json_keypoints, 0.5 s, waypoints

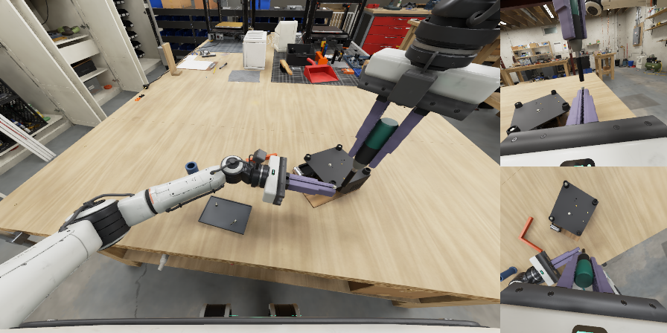R 387 -230 270, 1 0 -100, -74 -67 0, 30. L 394 -206 136, -19 -98 -9, -98 19 0, 3. Base. Head 0 48. Camera 149 0 501, 67 0 -74, 0 -100 0
{"right": {"points": [386.6, -229.8, 389.6, 405.8, -213.3, 269.7, 368.7, -246.9, 269.6]}, "left": {"points": [417.2, -88.7, 147.0, 383.1, -203.8, 135.7, 405.5, -208.2, 135.7]}, "base": [0.0, 0.0, 0.000], "head": [-0.002, 0.838]}

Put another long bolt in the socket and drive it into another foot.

{"right": {"points": [386.7, -230.0, 390.2, 394.9, -223.6, 270.2, 380.0, -237.0, 270.2]}, "left": {"points": [412.7, -103.1, 145.9, 380.1, -218.5, 134.8, 399.9, -222.3, 134.8]}}
